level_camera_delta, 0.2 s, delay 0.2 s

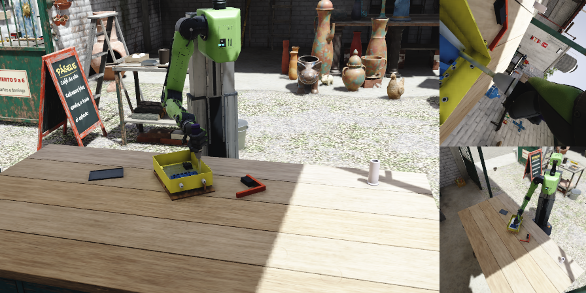R -132 636 1621, -35 10 -93, 94 4 -34, 0, tips 37 65 102, 19 35 73, 5 34 72, -9 30 67. Base. Camera 1590, -1 37 93, 100 3 0

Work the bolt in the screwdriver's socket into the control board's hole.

R496502503496498498500t498509493i502510482m500511484r499513485 B500500500
